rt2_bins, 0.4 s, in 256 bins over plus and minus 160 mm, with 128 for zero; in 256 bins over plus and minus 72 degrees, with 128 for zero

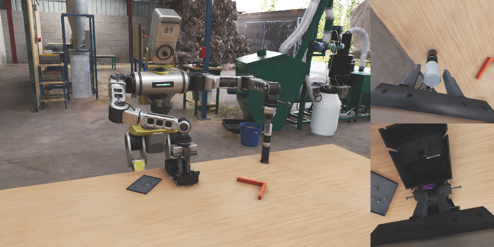R 463 -7 49, 6 1 -100, -2 100 0, 23. L 394 479 185, 0 0 -100, 73 -69 0, 56. Base. Camera 1658 -474 643, -89 35 -28, 36 93 3

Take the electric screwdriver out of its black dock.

0 128 128 128 128 128 128 203 128 128 101 128 128 128 126 128 128 128
